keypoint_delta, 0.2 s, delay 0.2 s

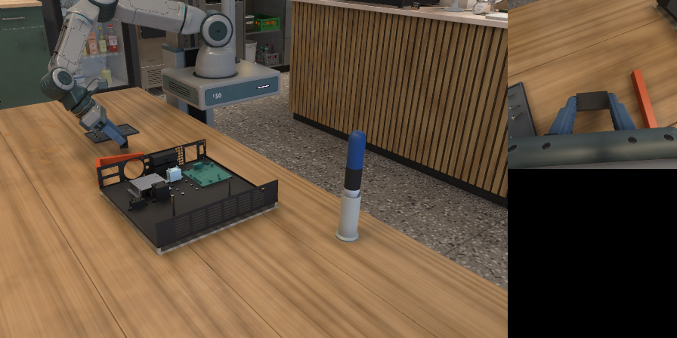R -392 501 1254, 61 77 18, 29 -1 -96, 44. Base. Camera 1304, 0 43 90, 100 0 0

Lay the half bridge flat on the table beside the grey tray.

R502511498502500492497500512 B500500500
